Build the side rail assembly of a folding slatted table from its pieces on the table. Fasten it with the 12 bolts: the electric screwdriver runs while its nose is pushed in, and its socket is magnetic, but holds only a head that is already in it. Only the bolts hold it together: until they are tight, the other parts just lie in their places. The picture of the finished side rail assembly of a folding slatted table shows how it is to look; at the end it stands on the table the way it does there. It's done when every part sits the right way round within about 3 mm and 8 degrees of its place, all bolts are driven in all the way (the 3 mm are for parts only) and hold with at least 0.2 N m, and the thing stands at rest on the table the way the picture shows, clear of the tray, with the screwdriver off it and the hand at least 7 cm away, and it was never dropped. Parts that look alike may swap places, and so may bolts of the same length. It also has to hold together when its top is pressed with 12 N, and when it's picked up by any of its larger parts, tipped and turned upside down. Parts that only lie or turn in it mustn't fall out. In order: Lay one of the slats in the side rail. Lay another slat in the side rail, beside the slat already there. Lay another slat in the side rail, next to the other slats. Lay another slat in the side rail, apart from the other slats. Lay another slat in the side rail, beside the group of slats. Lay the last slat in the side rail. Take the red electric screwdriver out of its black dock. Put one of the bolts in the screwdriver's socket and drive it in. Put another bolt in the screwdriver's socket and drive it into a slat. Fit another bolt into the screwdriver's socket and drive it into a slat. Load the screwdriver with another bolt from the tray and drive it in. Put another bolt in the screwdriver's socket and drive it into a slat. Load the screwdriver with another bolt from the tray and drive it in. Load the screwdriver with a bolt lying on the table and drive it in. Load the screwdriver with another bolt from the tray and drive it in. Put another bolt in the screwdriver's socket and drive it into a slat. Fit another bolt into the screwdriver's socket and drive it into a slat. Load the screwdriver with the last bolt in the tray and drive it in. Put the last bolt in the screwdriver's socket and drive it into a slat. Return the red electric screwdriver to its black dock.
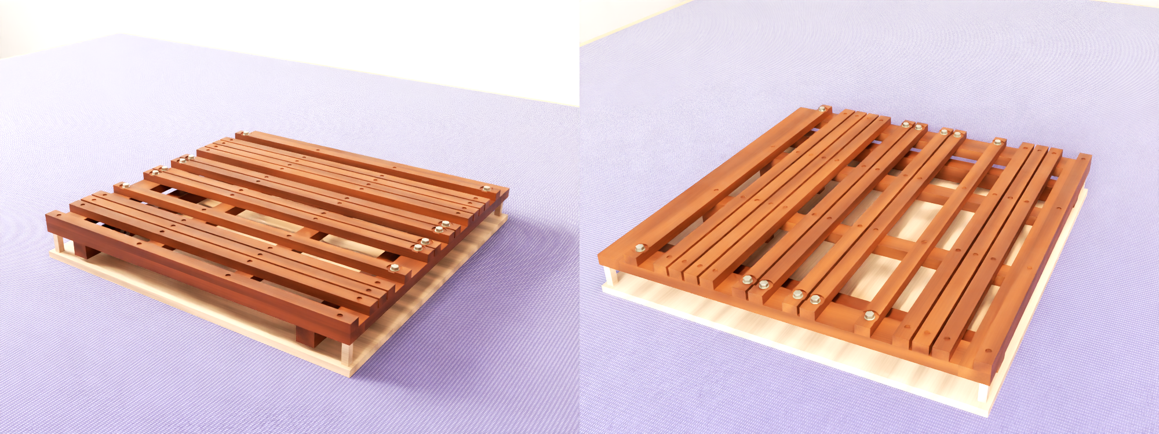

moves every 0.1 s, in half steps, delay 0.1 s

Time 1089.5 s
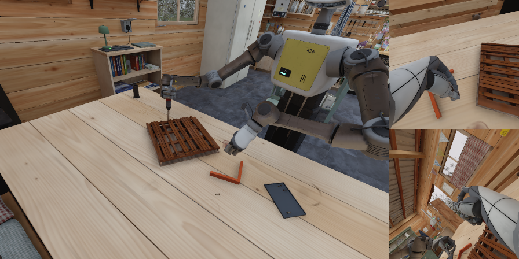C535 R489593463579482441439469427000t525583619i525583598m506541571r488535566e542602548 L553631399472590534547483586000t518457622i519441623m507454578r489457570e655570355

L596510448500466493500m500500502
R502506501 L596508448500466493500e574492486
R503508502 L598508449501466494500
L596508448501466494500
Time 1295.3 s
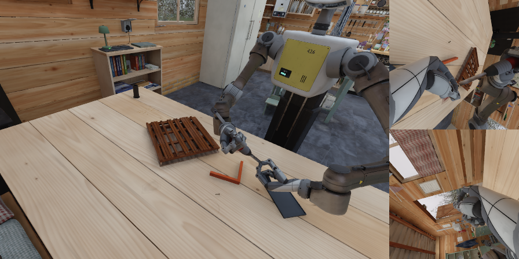C535 R545574356544430444456537418000t525584619i526583597m506537563r488533560e563601489 L576621373460480589562422510000t519455622i520444624m507453571r489455563e693587360

L510506506t499498499i500503499r500501502
L511506504t499498499
L508504502t499498499i500502499m499500501
Lt499498499m499500501r500500501
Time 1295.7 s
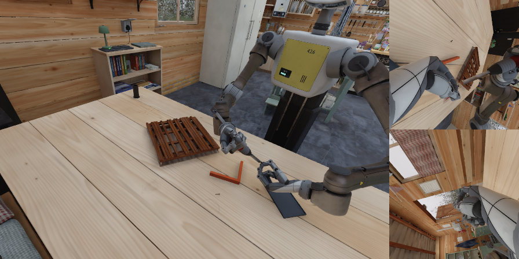C535 R545574356544429444456537418000t525584619i526583597m506537563r488533560e563601489 L578622373460480589561422510000t519455622i520444624m507452573r489456565e694587361

Lt499498499
Lt499498499m500500501
Lt499498499
Lt499498499
Lt499498500m500500501
Lt499498500
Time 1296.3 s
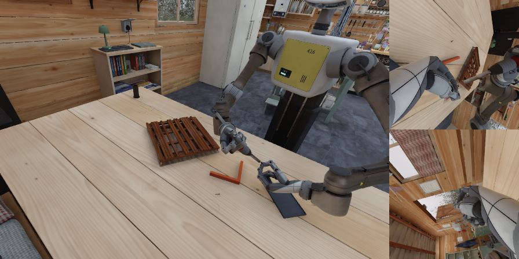C535 R545574356544429444456537418000t525584619i526583597m506537563r488533560e563601489 L578623373460480589561422510000t519455622i520444624m507453574r489456566e694587361

Lt499498499
Lt500498499i500503499
Lt500497499
hold
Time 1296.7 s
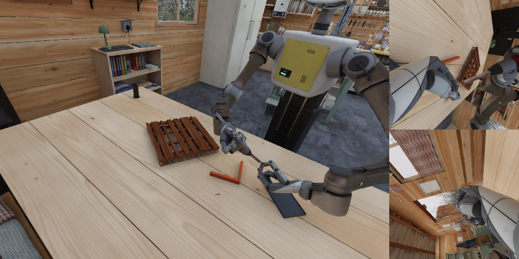C535 R545574356544429444456537418000t525584619i526583597m506537563r488533560e563601489 L578623373460480589561422510000t519455622i520444624m507453574r489456566e694587361

L502498504
hold
hold
Lt500498499
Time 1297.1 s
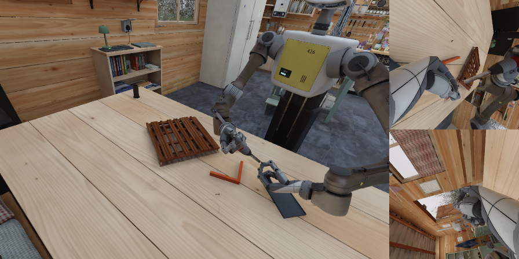C535 R545574356544429444456537418000t525584619i526583597m506537563r488533560e563601489 L578623373460480589561422510000t519455622i520444624m507453574r489456566e694587361

hold
hold
hold
hold
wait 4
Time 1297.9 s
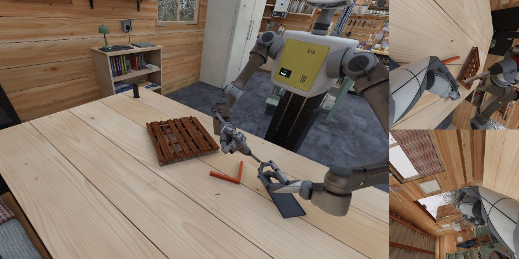C535 R545574356544429444456537418000t525584619i526583597m506537563r488533560e563601489 L578623373460480589561422510000t519455622i520444624m507453574r489456566e694587361

hold
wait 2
Li501503498
hold
hold
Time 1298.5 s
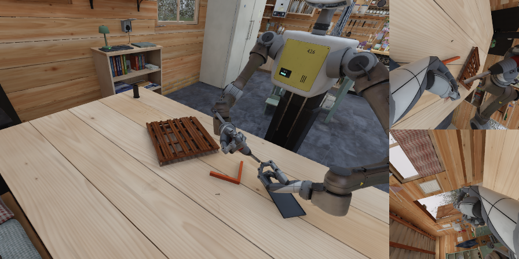C535 R545574356544429444456537418000t525584619i526583597m506537563r488533560e563601489 L578623373460480589561422510000t519455622i520444623m507453574r489456566e694587361

R495490501 L509504505497500498500i500502499
R486482501 L521514508493498496500
R474472501 L531518507485496494500e527478493
R463466503501502503500 L534516506477494488500
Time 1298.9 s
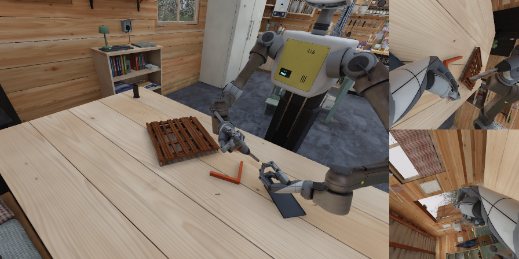C535 R542572355544429444456537418000t525584619i526583597m506537563r488533560e561599488 L581626374458486590559421515000t519455622i520444623m507453574r489456566e698585360

R456462518500506507500 L530512504470492484500
R454468538501508514500 L526510504467490485500
R454476557501512522500 L524506503465490484500
R462484568502512524500 L525506501465490484500
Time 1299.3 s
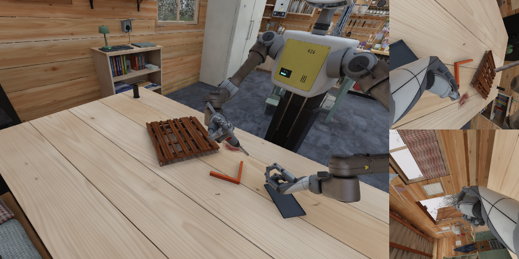C535 R532566362547434441447532421000t525584619i526583597m506537563r488533560e553597494 L587630374453511587548420537000t519455622i520444623m507453574r489456566e706571356

R466490576502514524500e462506568 L527506498465490484500
R471492576501512526500e469508568 L529506499466490482500
R474494575501512526500e474508566 L526504499466490482500
R473496577499512525500e479508567 L525504501467490485500
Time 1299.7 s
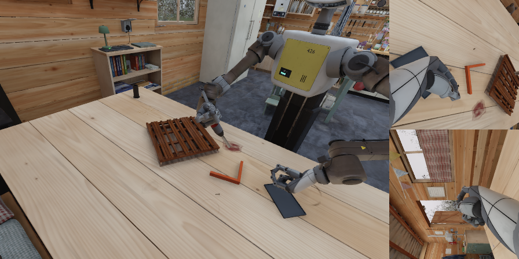C535 R526565377553444436435522427000t525584619i526583597m506537563r488533560e545598510 L593633372450538578535427559000t519455622i520444623m507453574r489456566e710560353

R473494577499512525500 L524506498467490485500
R474494578499514525500 L524508498467490485500
R474494578501514526500 L524508498465490484500
R473496577501512526500 L523508500465490484500
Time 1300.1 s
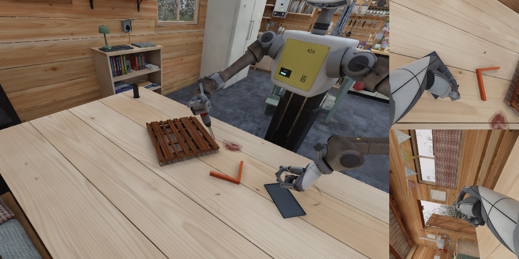C535 R520565392555455430425509435000t525584619i526583597m506537563r488533560e540598526 L598635371451561562522440577000t519455622i520444623m507453574r489456566e714562356

R473496577500512528500 L523508497465490484500
R476496574498512527500e510518550 L523510497465490484500
R474496575499512525500 L523512497465490484500
R474496575501512526500 L522514499466490482500
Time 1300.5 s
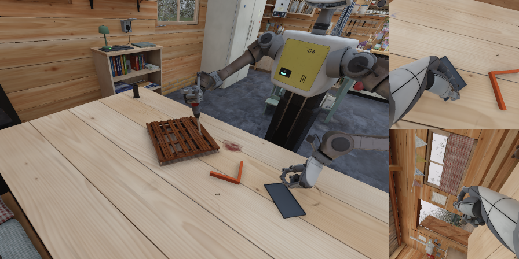C535 R514566408556466425419494442000t525584619i526583597m506537563r488533560e541601540 L603638369456580541510459591000t519455622i520444623m507453574r489456566e714568357

R475494573502512524500 L518516501466490482500
R475494569500510523500 L514520504466490482500
R477494561499508518500 L511526504466490482500
R479496550500506512500 L508534502470490484500
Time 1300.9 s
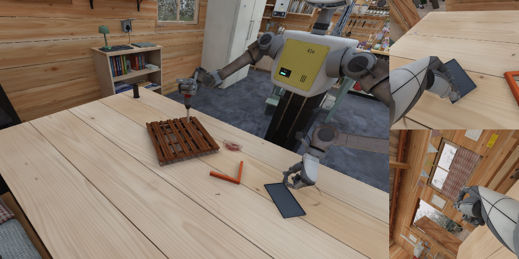C535 R508565422555475420416480449000t525584619i526583597m506537563r488533560e544603550 L607642368464592517500481598000t519455622i520444623m507453574r489456566e708578359

R485494537500502507500e509506512 L505534503478494489500
R493494524500500504500e507506504 L503528502488498493500
R498496515e504504500 L503520499
R499496509e500502500 L502514501498498499500
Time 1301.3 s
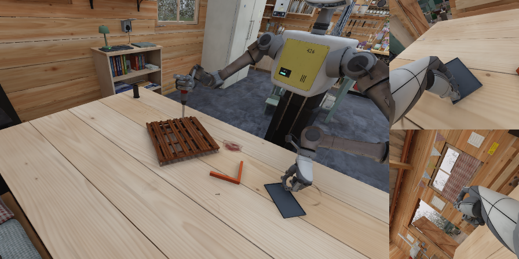C535 R506565427554477419416478450000t525584619i526583597m506537563r488533560e545604553 L607648368469595507497492600000t519455622i520444623m507453574r489456566e704584362

R499494506e499500497 L502508501
R500496504499500502500e499498497 L502506501t500498499
R501496505
L501502503
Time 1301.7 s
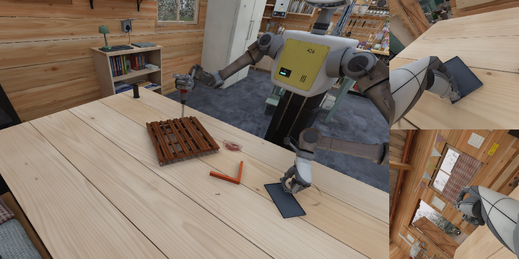C535 R505565428554476419416477450000t525584619i526583597m506536563r488533560e545604553 L607650368469595506496492600000t519455622i520444623m507453574r489456566e704585362

R501498503
hold
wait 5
L502500501
L503504499
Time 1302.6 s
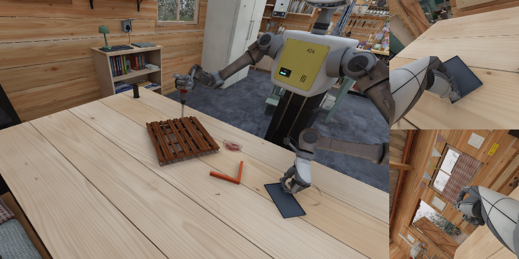C535 R505565428554476419416477450000t525584619i526583597m506536563r488533560e546605553 L607650368469595506496492600000t519455622i520444623m507453574r489456566e704586362

L503506499
L502506501
L502506501i500501500r500500501
R502496501502500501500 L502506501t500501500i500499500m500500502r500500502
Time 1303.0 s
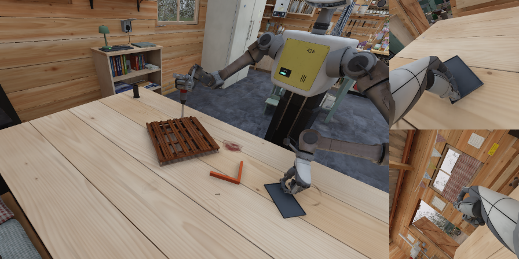C535 R505565429554476419416477450000t525584619i526583597m506536563r488533560e546605553 L607651367468595506496492600000t519455622i520445623m507453574r489456566e704586363

Lt499504501i499495501r500501504
Lt499506501i499493501m500500502r500501505
R502498501 Li499493502m500500502
Li499493503m500500502
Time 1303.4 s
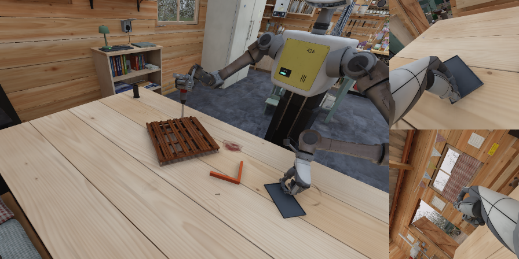C535 R505565428554477419416477450000t525584619i526583597m506536563r488533560e545604553 L607651367468595506496492600000t518458622i520443622m507453576r489457570e704586363

Li500498501m500500502
Li499499501m500500502
Lm500500502
L502494501
L503488502
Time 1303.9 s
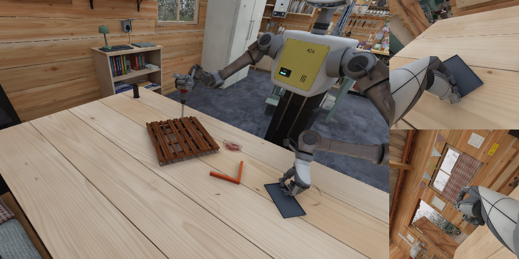C535 R505565428554477419416477450000t525584619i526583597m506536563r488533560e545604553 L607652367469595506496492600000t518461622i519438624m507453580r489457572e704586363

L508484502t500499500i500501500
L512486503e505484491
L515490502i500502499
L515492502
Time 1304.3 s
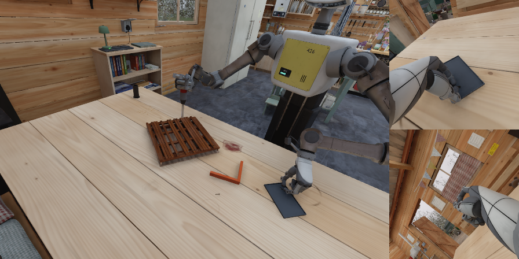C535 R505565428554476419416477450000t525584619i526583597m506536563r488533560e545604553 L609649368469595506496492600000t518460622i519438624m507453580r489457572e706583362

L511496502
hold
hold
hold
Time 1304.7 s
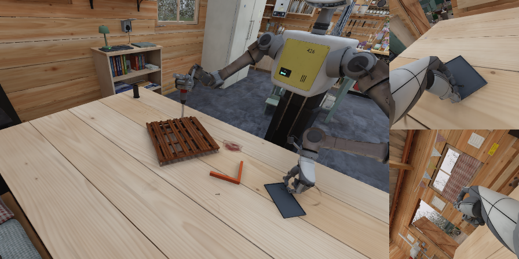C535 R505565428554477419416477450000t525584619i526583597m506536563r488533560e545604553 L611649368469595506496492600000t518460622i519439624m507453580r489457572e707583362

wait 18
L499500502503500499500
L493504503511496502500
L491506504515492502500
L489508503518490501500
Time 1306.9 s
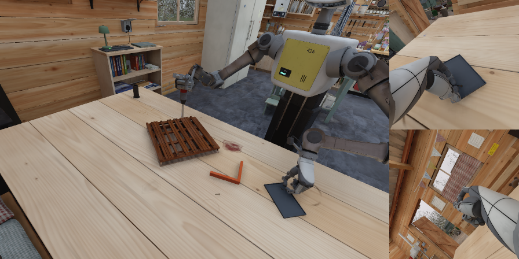C535 R505565428554477419416477450000t525584619i526583597m506536563r488533560e545604553 L609650368468594511493486599000t518460622i519439624m507453580r489457572e706583362

L489508503515492502500
L496508502
L501506503
L501508503i500499501
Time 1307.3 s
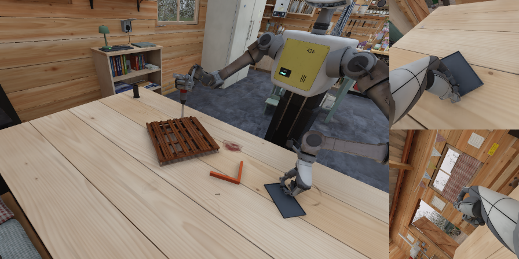C535 R505565428554477419416477450000t525584619i526583597m506536563r488533560e545604553 L608651368466593516490479597000t518460622i519441622m507453580r489457572e706584362

L501508503
L501508503i499497503
L501508503i499496503
Li499495504
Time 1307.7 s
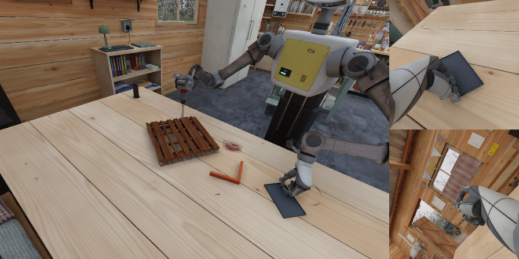C535 R505565429554476419416477450000t525584619i526583597m506536563r488533560e545604553 L608652368466593516490479597000t518460622i520443621m507453580r489457572e706584362

Lt500497500i499498503
Lt501495500i500501503
Lt501495500
Lt500499499i499496502
